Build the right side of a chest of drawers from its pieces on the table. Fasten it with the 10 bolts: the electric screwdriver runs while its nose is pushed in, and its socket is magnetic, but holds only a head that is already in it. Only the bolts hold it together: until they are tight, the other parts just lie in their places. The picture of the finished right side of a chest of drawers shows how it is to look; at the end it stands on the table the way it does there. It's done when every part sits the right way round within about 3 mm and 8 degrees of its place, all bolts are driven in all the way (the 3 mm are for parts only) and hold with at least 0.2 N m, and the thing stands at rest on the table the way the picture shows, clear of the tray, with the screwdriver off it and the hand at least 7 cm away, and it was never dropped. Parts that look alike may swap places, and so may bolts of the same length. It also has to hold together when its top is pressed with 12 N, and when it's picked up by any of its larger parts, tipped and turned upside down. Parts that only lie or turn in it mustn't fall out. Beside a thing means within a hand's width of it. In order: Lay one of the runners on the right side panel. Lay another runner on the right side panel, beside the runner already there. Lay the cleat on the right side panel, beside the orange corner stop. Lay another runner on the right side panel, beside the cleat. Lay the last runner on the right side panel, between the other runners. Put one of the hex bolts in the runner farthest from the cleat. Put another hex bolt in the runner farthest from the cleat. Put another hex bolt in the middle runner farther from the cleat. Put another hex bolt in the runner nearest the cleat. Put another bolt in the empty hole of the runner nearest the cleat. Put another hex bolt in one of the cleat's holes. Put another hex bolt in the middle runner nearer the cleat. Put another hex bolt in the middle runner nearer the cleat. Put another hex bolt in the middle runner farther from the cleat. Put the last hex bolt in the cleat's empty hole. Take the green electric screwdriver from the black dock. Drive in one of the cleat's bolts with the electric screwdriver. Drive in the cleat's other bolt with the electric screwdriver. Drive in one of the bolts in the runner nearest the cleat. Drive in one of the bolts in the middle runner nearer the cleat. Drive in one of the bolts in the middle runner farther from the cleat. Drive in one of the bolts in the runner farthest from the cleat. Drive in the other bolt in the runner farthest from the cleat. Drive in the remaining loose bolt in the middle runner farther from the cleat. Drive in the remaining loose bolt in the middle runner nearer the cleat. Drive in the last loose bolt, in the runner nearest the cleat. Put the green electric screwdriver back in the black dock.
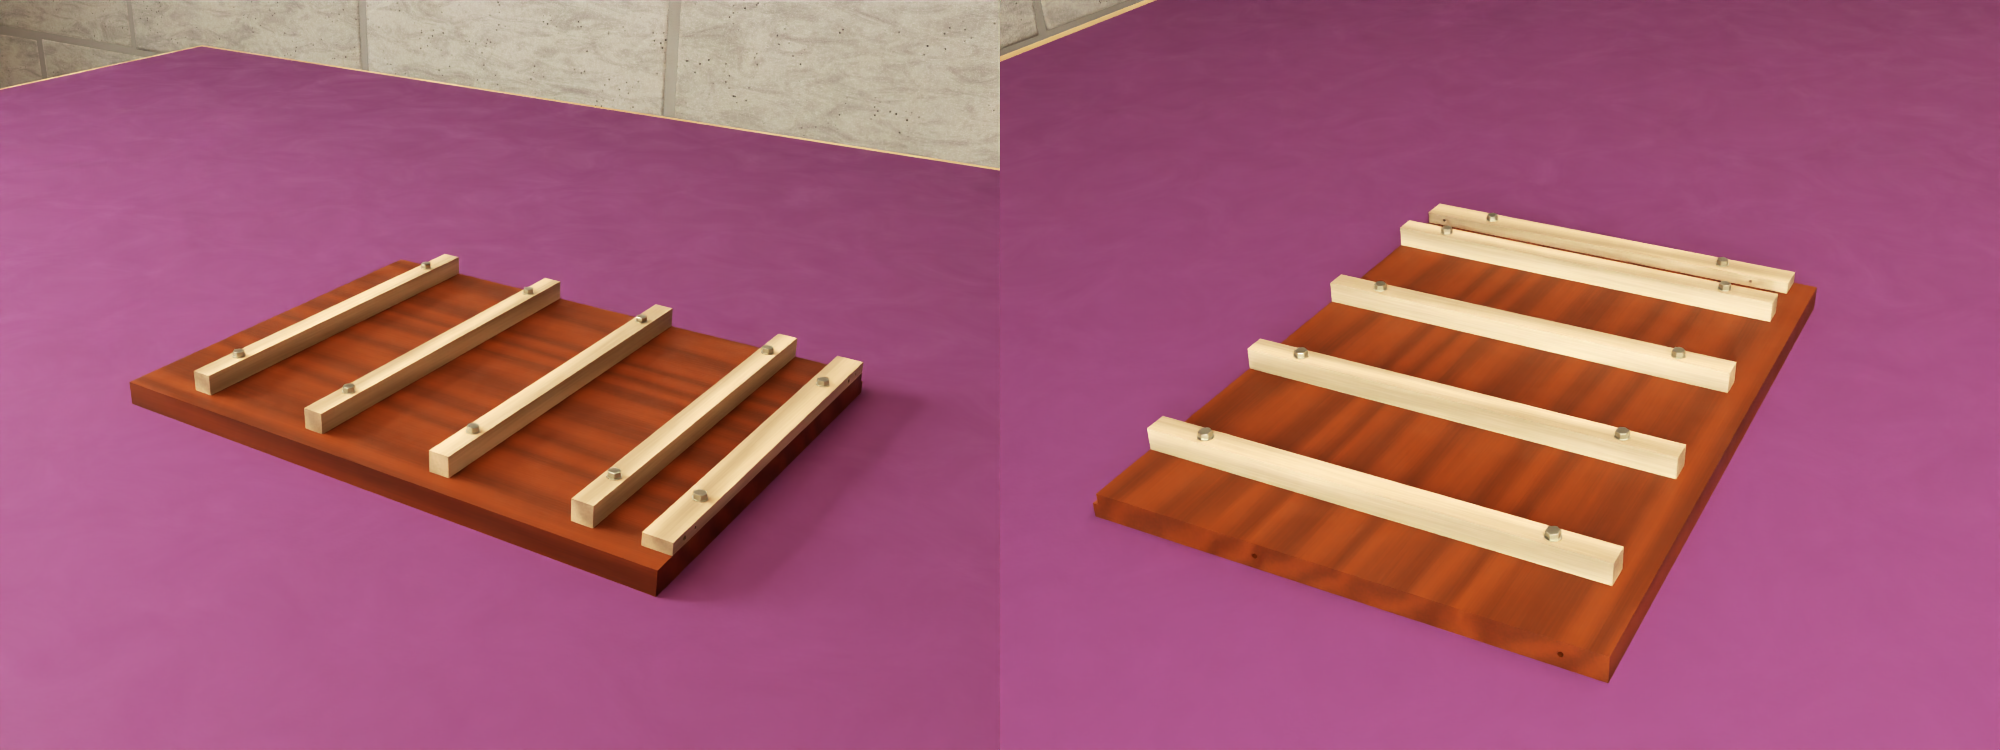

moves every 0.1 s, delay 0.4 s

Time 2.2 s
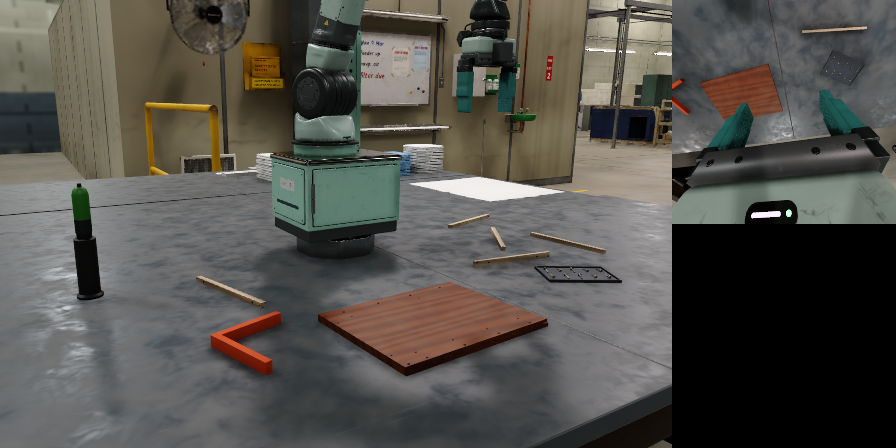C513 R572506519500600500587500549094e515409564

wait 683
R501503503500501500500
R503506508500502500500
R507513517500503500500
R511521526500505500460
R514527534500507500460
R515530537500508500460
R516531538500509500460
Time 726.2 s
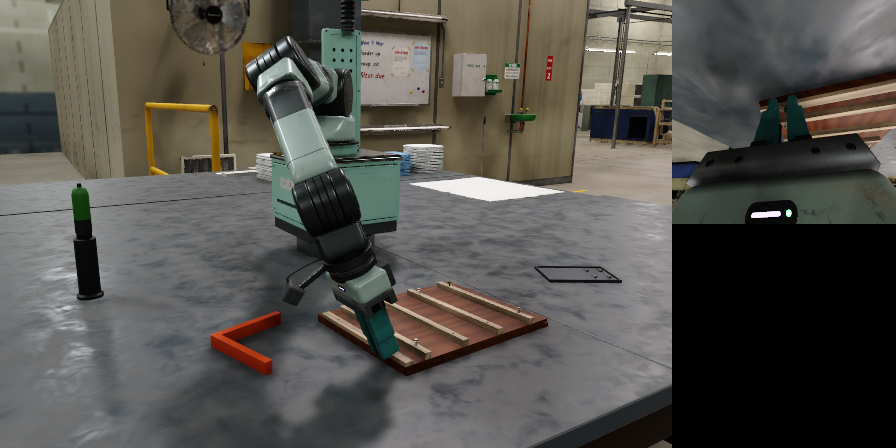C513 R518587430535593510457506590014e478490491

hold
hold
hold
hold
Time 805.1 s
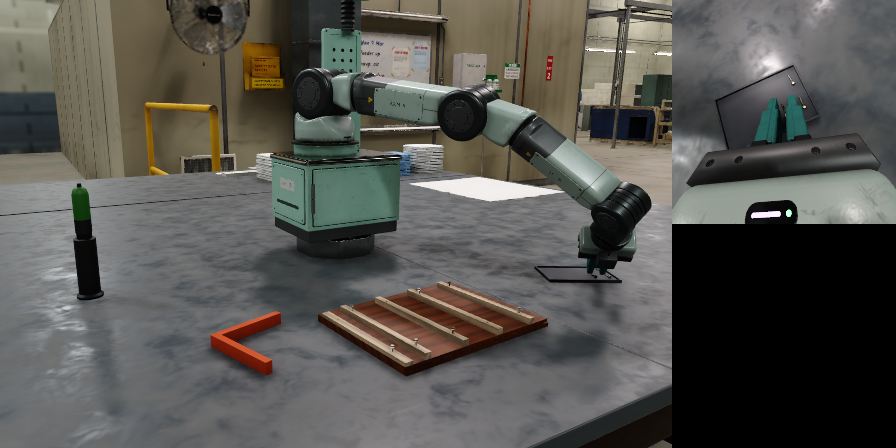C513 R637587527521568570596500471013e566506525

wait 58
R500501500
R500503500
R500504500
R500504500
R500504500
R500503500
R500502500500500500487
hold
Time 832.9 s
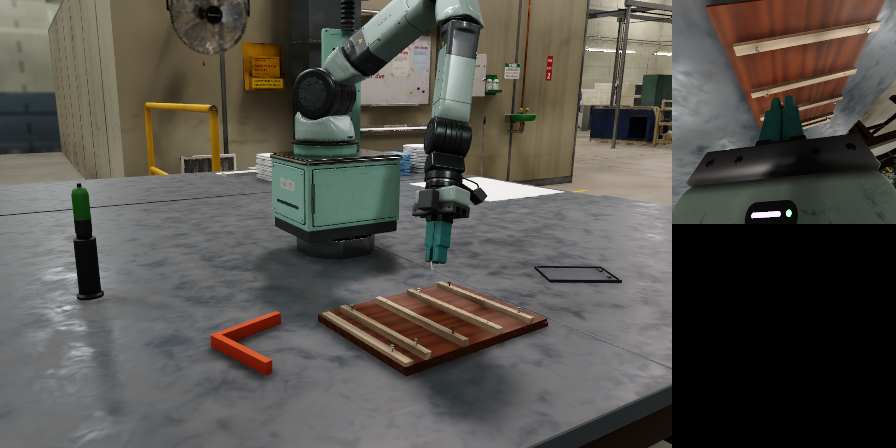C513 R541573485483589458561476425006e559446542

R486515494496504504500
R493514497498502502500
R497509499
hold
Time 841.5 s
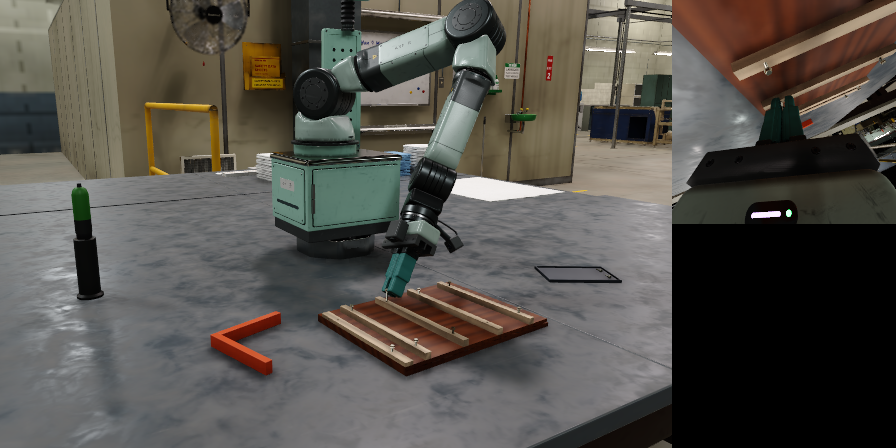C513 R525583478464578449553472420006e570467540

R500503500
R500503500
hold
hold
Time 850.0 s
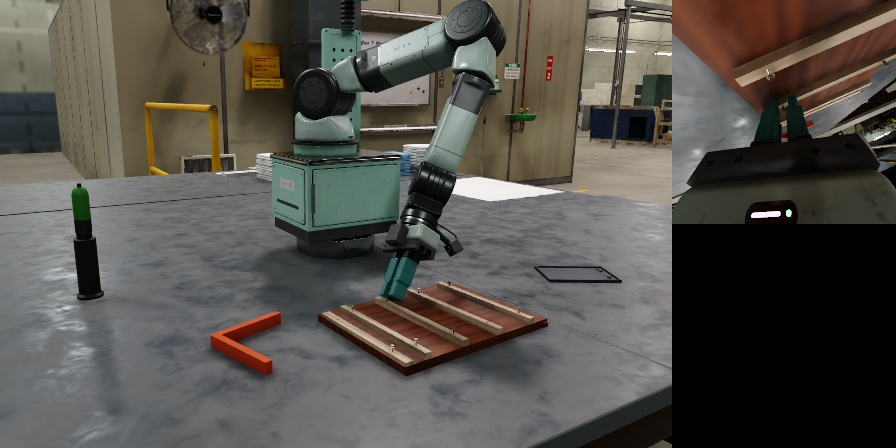C513 R525585478464578449553472420014e570468539

hold
hold
hold
hold
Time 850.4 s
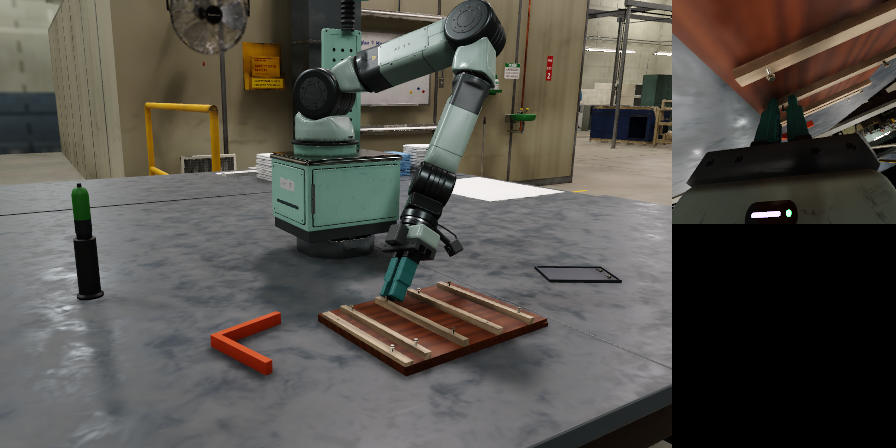C513 R525585478464578449553472420014e570468539

hold
hold
hold
hold
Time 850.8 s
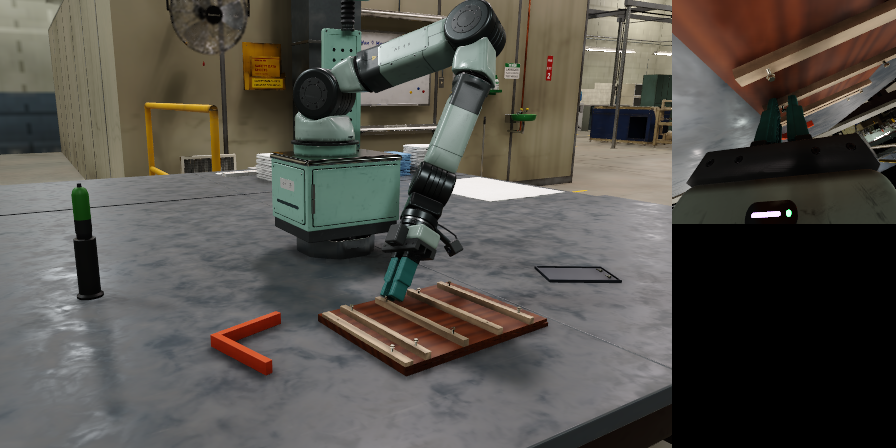C513 R525585478464578449553472420014e570468539

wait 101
R500497500
R501492501
R508488504502498499500
R522487511505495496500
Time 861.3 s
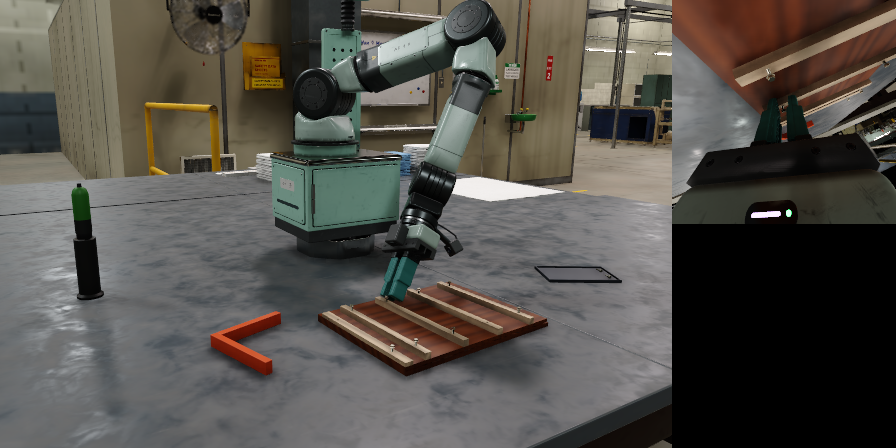C513 R525585478464578449553472420014e570468539

R534487517508492493497
R541489521510490491507
R545491522511490490500
R547493523512490491500
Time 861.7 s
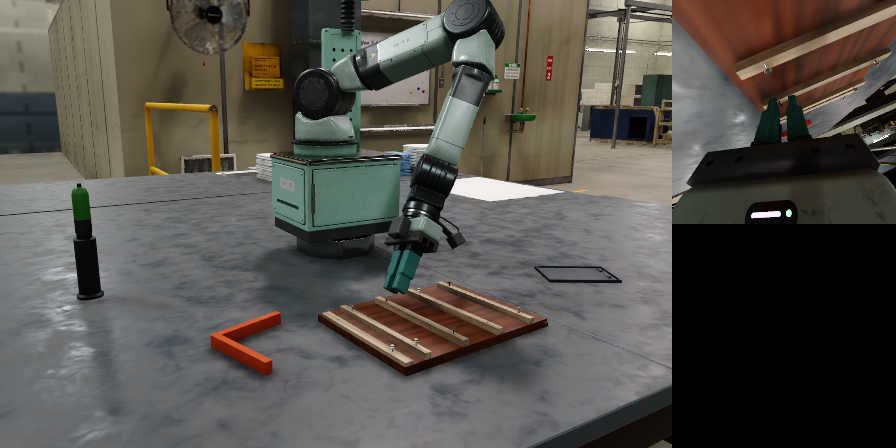C513 R529581480468581450555473421014e568461541

R549496525513489491500
R549497524513489491500
R549497524513490491500
R548497524514490491500
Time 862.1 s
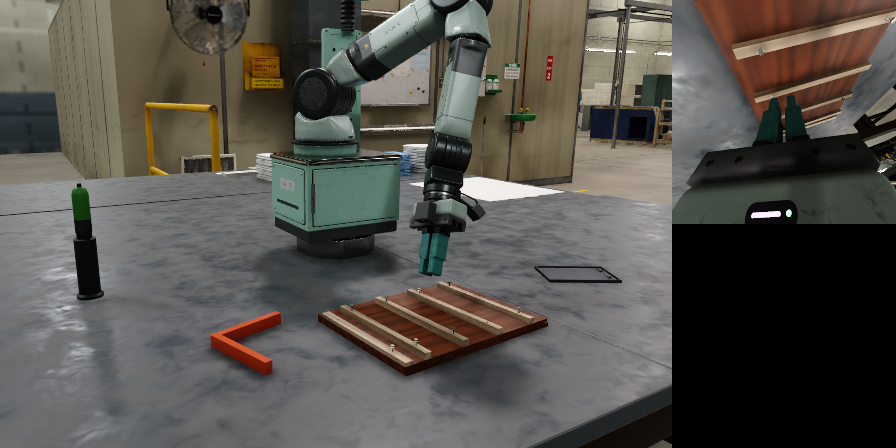C513 R548576490486591461563478426011e561448544

R547498524514490492500
R549498524514490492500
R548499525514491492500
R547499524515491492500
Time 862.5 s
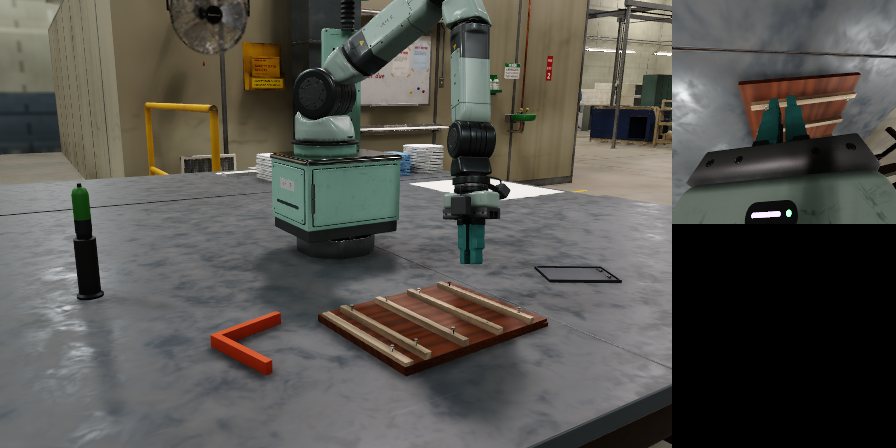C513 R569575501503598478572483433011e556442542

R548500524515491493500
R549501524515491494500
R549503524515491494500
R548503523515491494500
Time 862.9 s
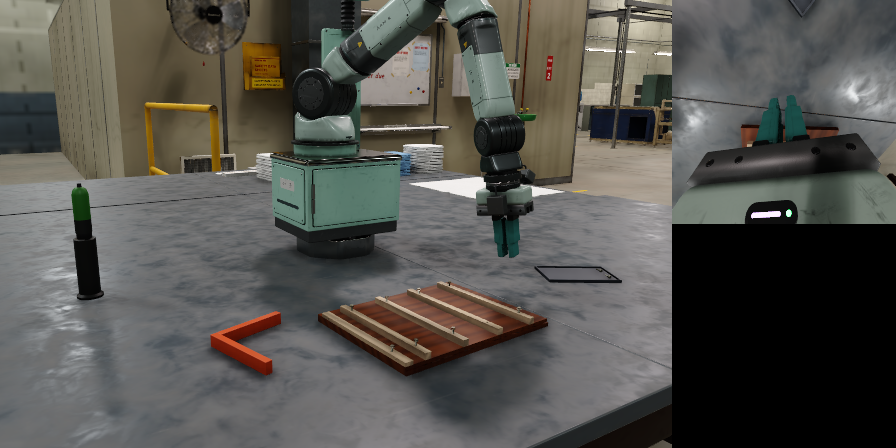C513 R590574511516599501579487441011e555444538

R549504523516492494500
R552505523516492495500
R551507522516492495500
R550511522516492496500
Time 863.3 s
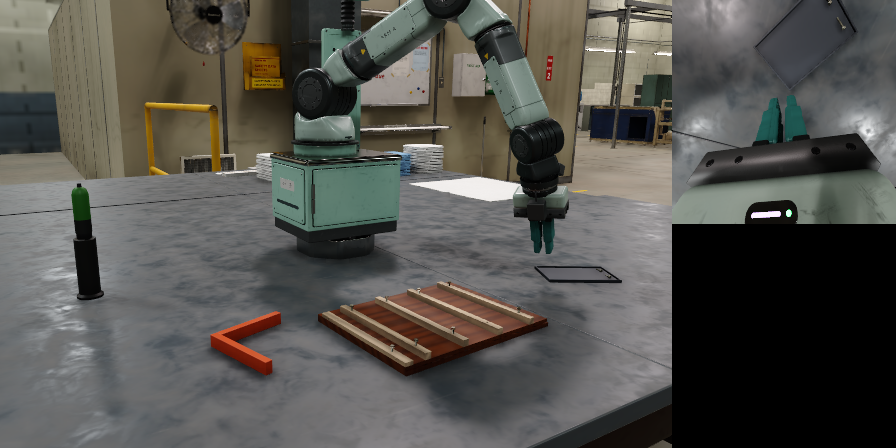C513 R611575522522594525586493450011e560453534

R545515519515493496500
R537518517512494497500
R525518512508497498500
R514517508505498499500
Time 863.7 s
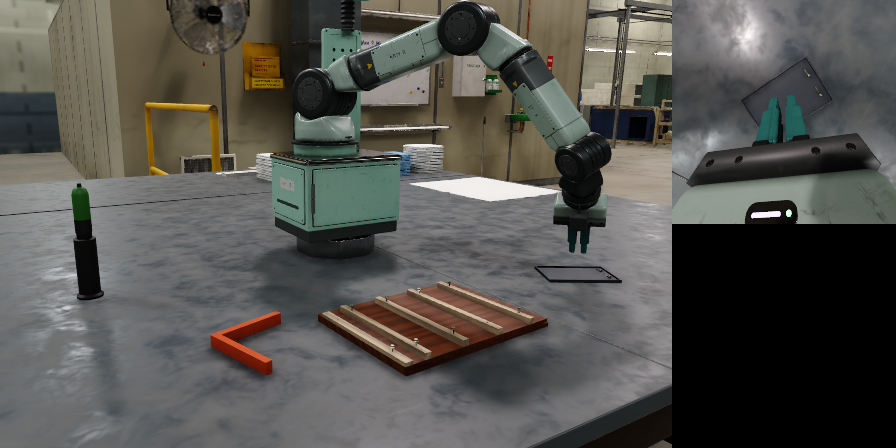C513 R633578531523584549592498460011e567473531

R506513503
hold
hold
hold
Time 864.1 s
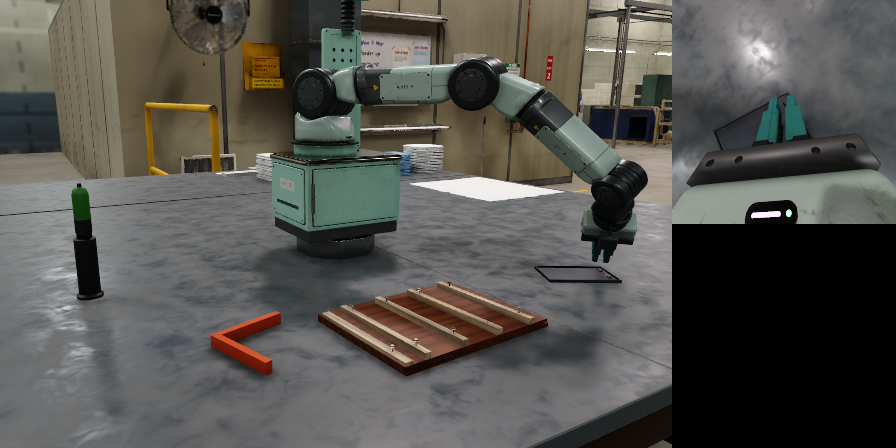C513 R645585537522576561594501466011e572496532

hold
hold
hold
hold
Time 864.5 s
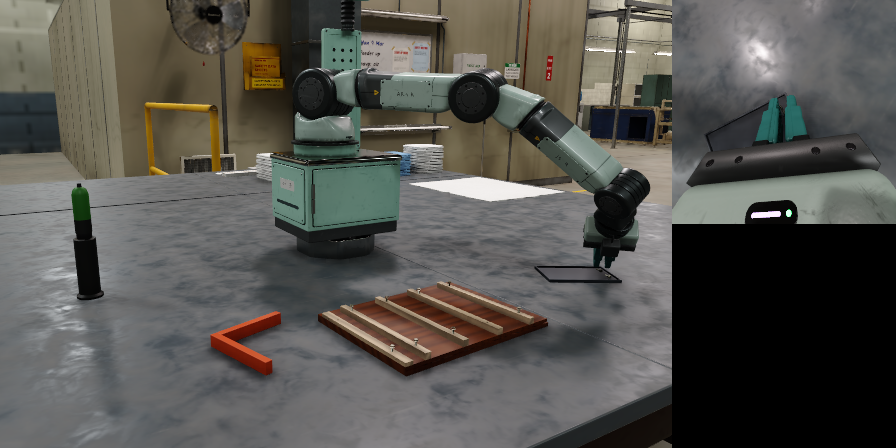C513 R645587537522576562594500466011e572498533

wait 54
R499502500
R499503499
R499503499
R499503500
R498502500
R498501500
R497500500
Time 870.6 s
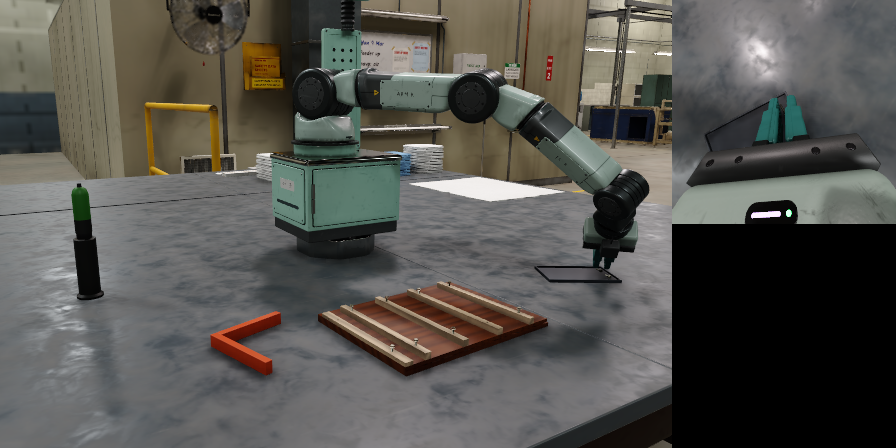C513 R645587537522576562594500466011e572498532

R497500501
R499501501
R500502501
R500503500
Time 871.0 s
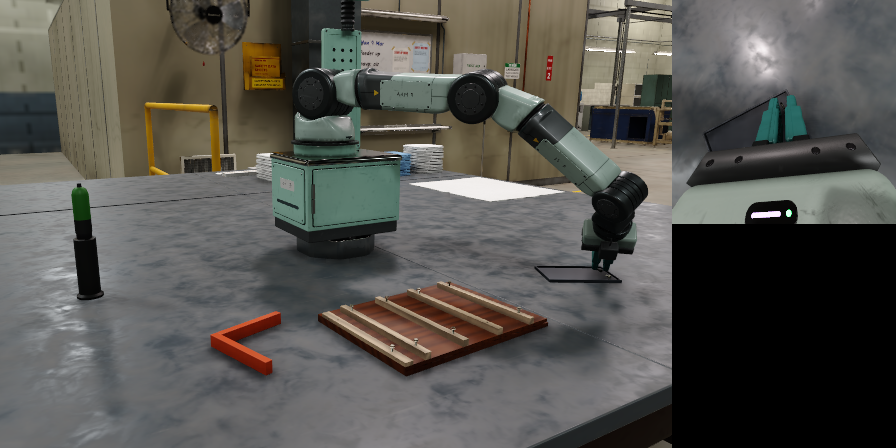C513 R644588537522576562594501466011e571498532

R500502500500500500489
R500501500
hold
hold
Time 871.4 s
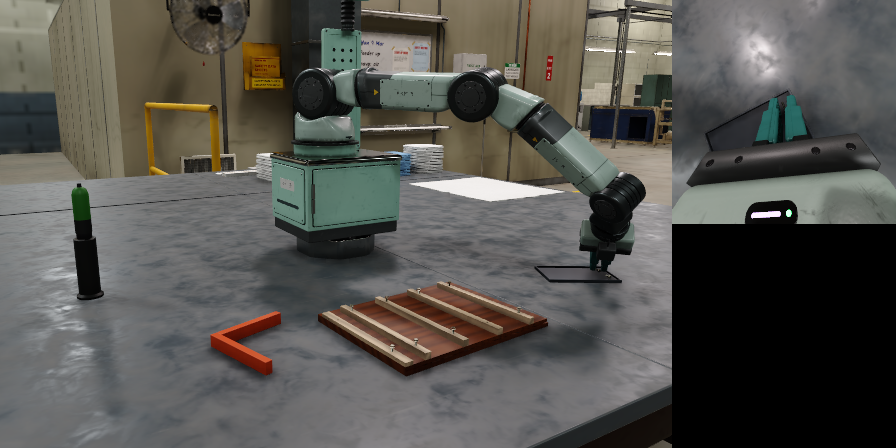C513 R644589537522576562594500466011e571498532

hold
hold
hold
hold
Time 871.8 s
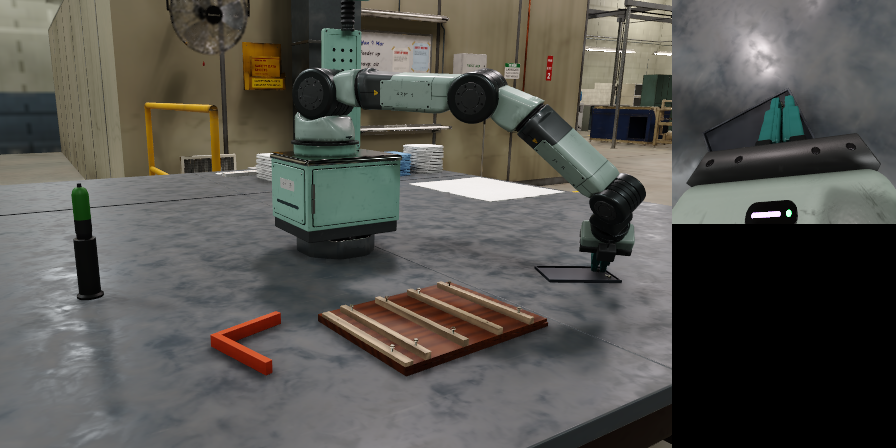C513 R644589537522576562594500466006e571498532

hold
hold
hold
Re497500496
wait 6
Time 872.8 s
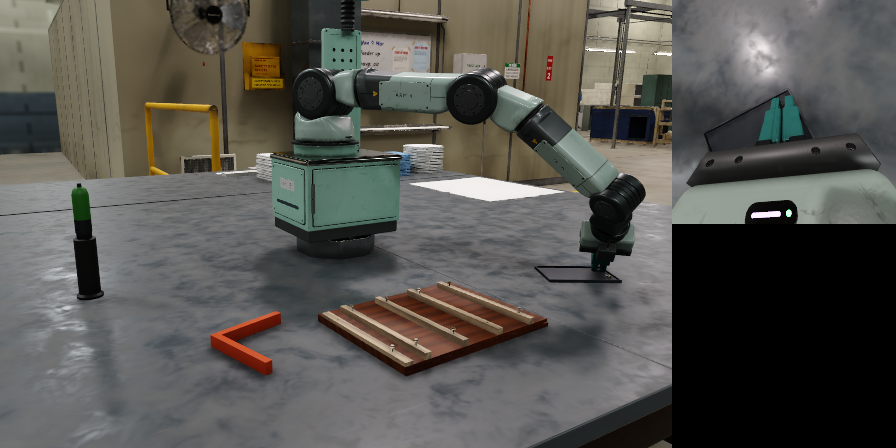C513 R644589537522576562594500466006e571498531

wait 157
R500499500
R500494499
R499486497499501500500
R492476490495502501500
R482472483491504502500
R473474476487506503500
R467480472485506504500
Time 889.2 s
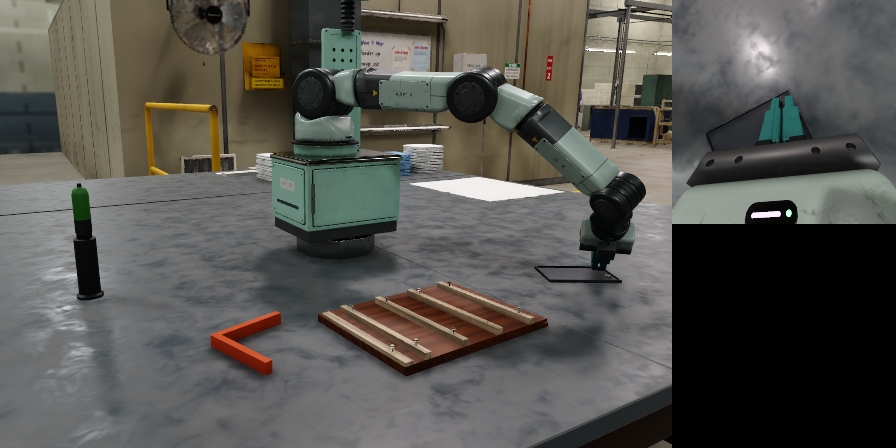C513 R644586537522576561594500465006e570495530

R466485469485507505500
R466488467485508506500
R467491467484508506500
R468493468484507506500
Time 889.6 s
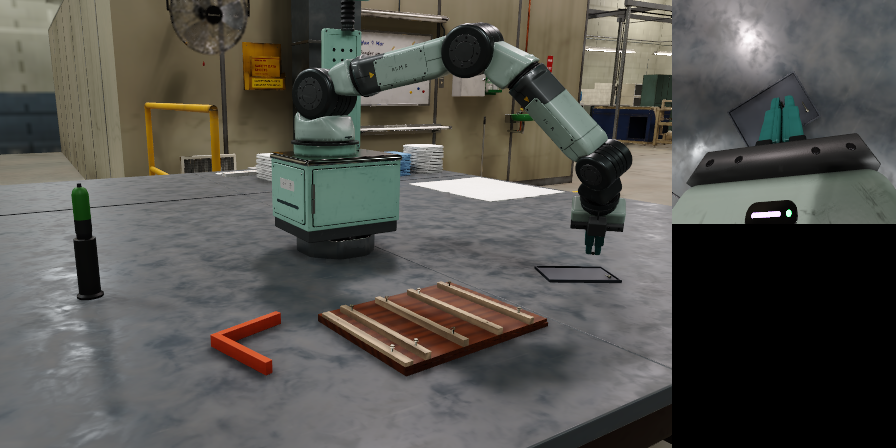C513 R633576527524586545591497458006e565471530

R469494468485508507500
R470496469485508507500
R470498470485508507500
R469498469485508508500
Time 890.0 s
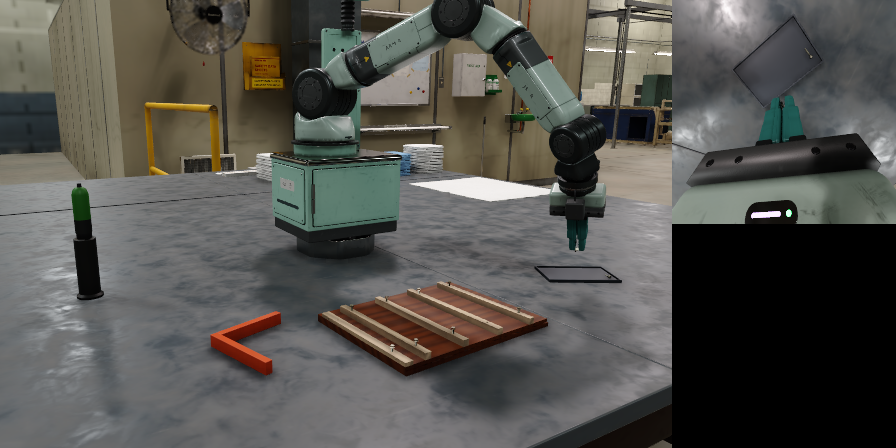C513 R618571513520596521586493449006e561456534

R471499470486509508500
R472500470486509508500
R471502469486508509500
R471503469487508509500
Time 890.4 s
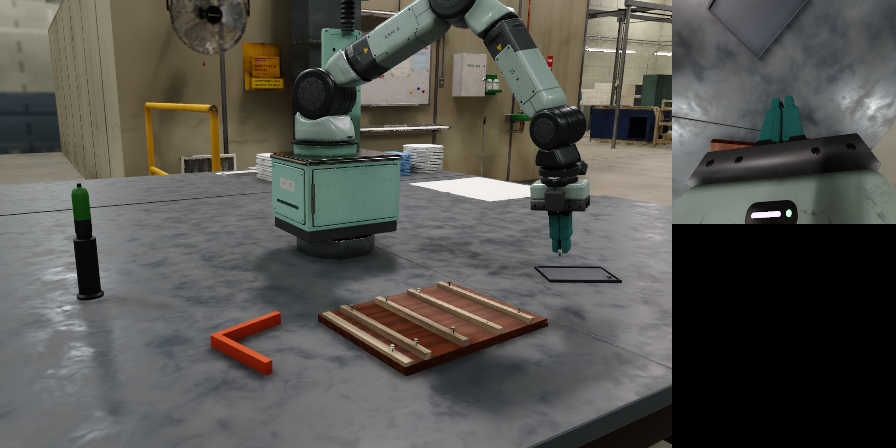C513 R605570499511599498580490440006e562451541

R469504469487509509500
R468504469487510509500
R469504469487510510500
R470505469487509510500
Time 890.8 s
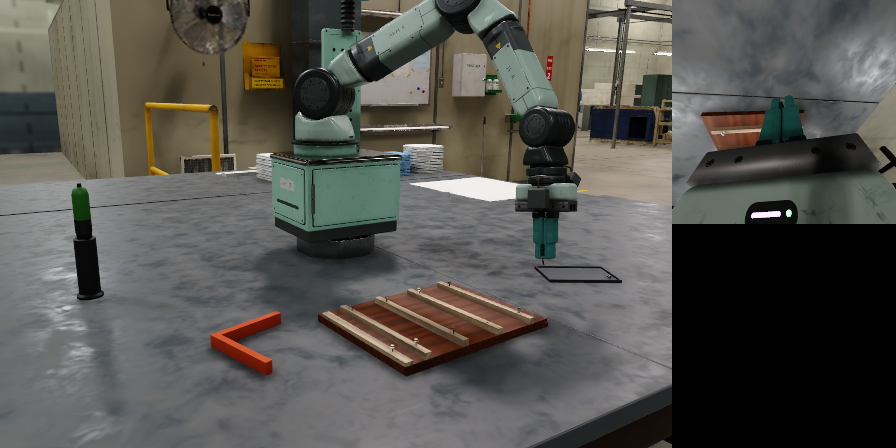C513 R592570486497597477573487433006e568453548

R471506469487509510500
R472508469488509511500
R472512470489509511500
R475515473490509510500
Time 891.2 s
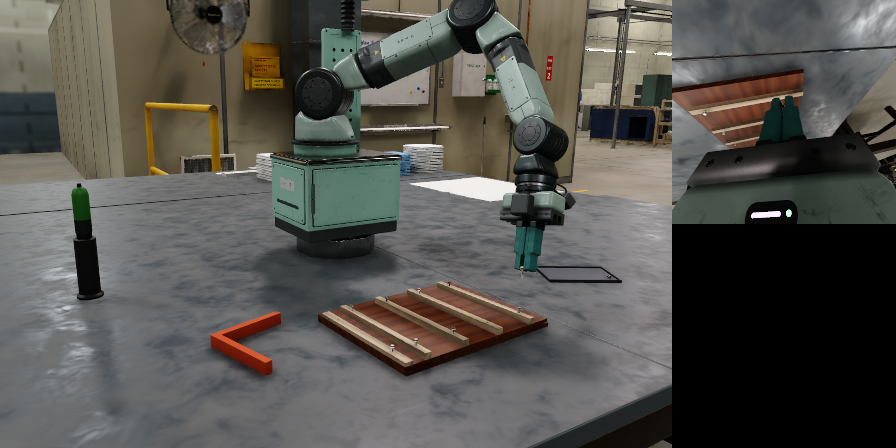C513 R579572473479590461565483426006e575464553

R479516478492507508500
R486514485494505505500
R491513491497503503500
R496510495499501502500
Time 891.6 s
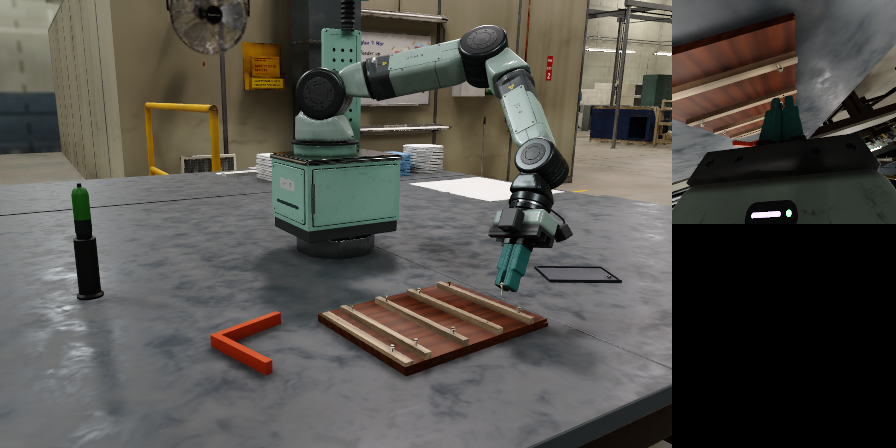C513 R566577460460578452557480420006e581484554

R498506498
hold
hold
hold
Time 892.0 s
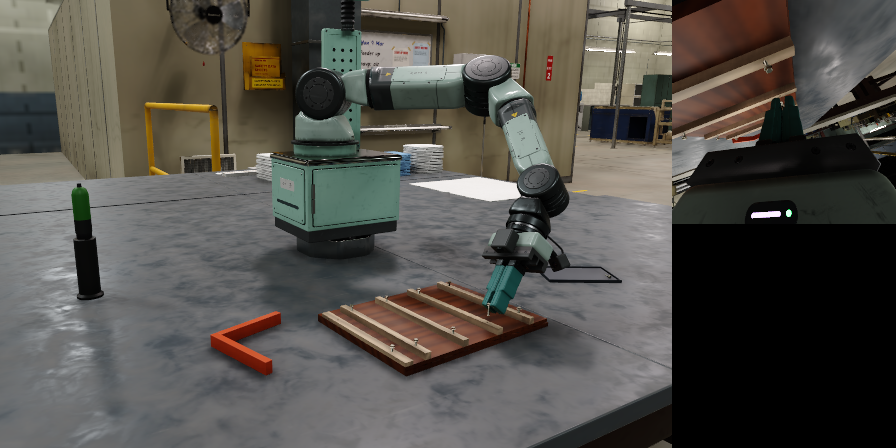C513 R562582455453572450554479419006e581494552

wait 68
R500501500
hold
R500502500
hold
R500502500
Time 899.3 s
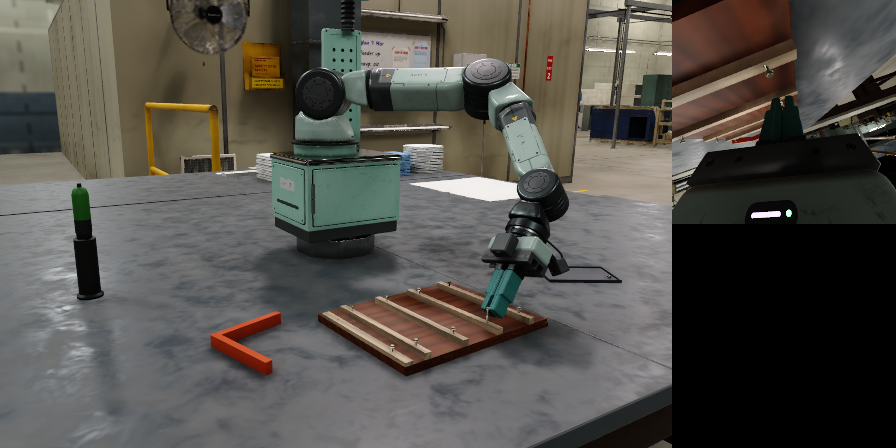C513 R562583455453572450554479419006e581495552

hold
R500502500
R500502500
R500502500
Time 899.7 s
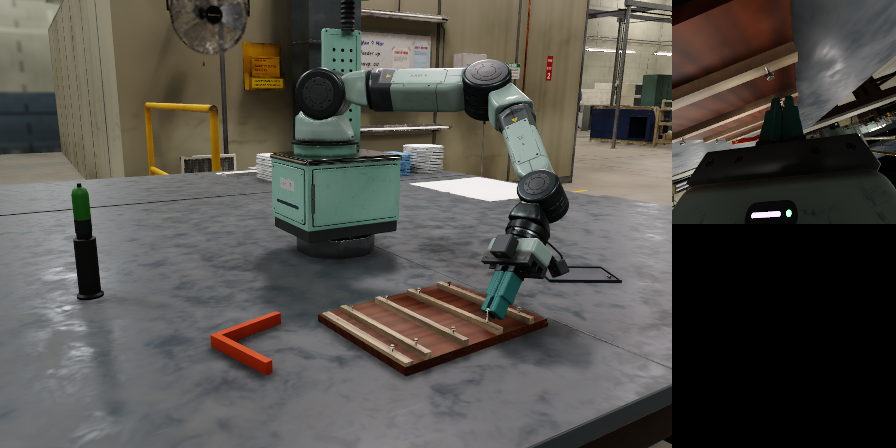C513 R562583455453572450554479419006e581495552

R500503500
R500503500
R500502500
hold
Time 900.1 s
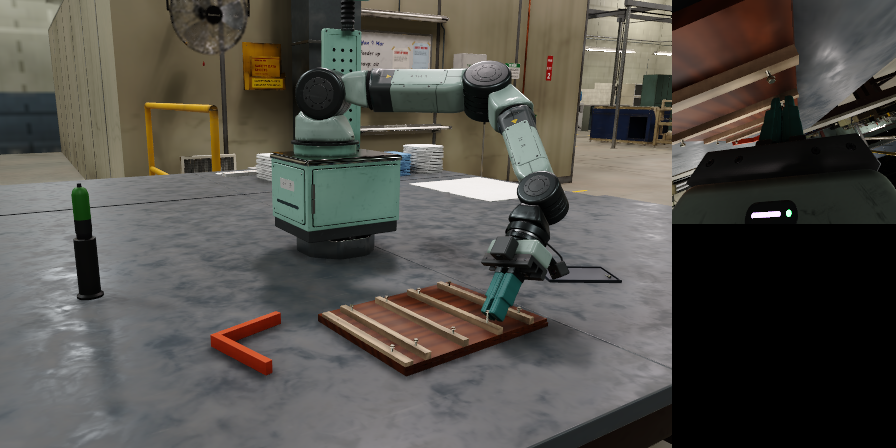C513 R562584455453572450554479419006e581496551

hold
hold
hold
hold
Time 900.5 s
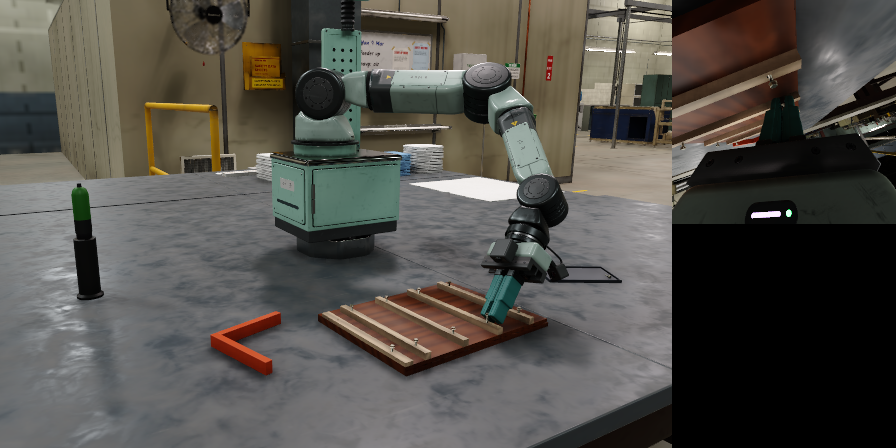C513 R562585455453572450554479419006e581497551

hold
hold
hold
hold
